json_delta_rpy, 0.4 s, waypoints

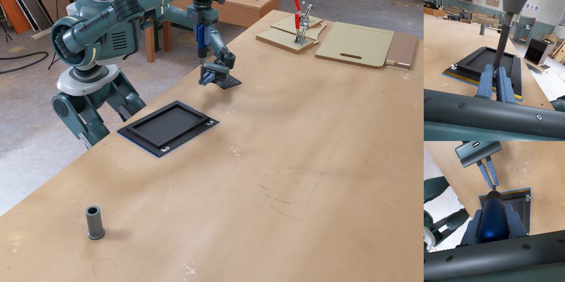R 419 62 273, 0 -1 -100, 99 -17 0, 35. L 420 71 92, 0 -100 -2, -100 0 -1, 9. Base. Camera 1247 -1395 991, -39 72 -58, 88 48 2

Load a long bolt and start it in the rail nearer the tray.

{"right": {"position": {"x": 0.1, "y": 0.2, "z": 1.0}, "rotation": {"roll": 0.5, "pitch": 0.2, "yaw": 0.0}, "grip": 0.00}, "left": {"position": {"x": -0.1, "y": 14.1, "z": 3.0}, "rotation": {"roll": -0.1, "pitch": 0.2, "yaw": 0.1}}, "base": {"forward": 0.0, "left": -0.1, "turn_left": 0.0}}
